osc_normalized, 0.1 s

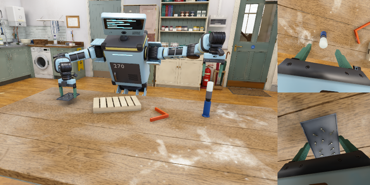R 514 -298 52, -1 0 -100, -1 100 0, 96. L 484 657 268, 0 0 -100, 1 -100 0, 80. Base. Camera 1623 489 491, -93 -22 -31, -24 97 2

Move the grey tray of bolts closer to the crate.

[-0.001, 0.002, -0.044, 0.000, 0.000, 0.000, -0.56, 0.000, 0.000, 0.000, 0.000, 0.000, 0.000, -0.46, 0.000, 0.000, 0.000]
